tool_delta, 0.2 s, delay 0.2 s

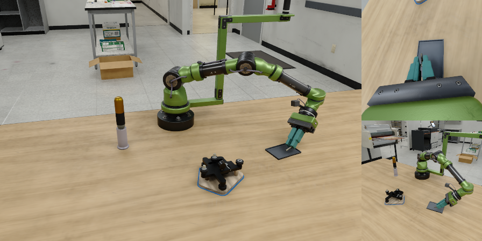R 427 608 1017, -52 68 -52, -62 12 78, 11. Camera 1404, 0 45 89, 100 0 0

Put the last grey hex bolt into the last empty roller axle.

R567495505487476513489
